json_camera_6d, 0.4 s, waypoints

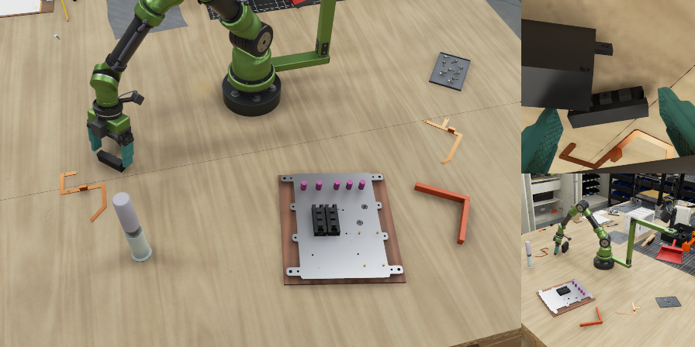R -382 -53 1290, -13 75 65, 86 41 -31, 94. Camera 1033, 0 -61 -79
{"arm": {"position": [-0.382, -0.053, 1.290], "rotation": [0.499, -0.517, 0.696, 0.857, 0.412, -0.308], "gripper": 0.094}}

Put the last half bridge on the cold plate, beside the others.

{"arm": {"position": [-0.383, -0.041, 1.303], "rotation": [0.499, -0.516, 0.696, 0.857, 0.413, -0.308], "gripper": 0.094}}
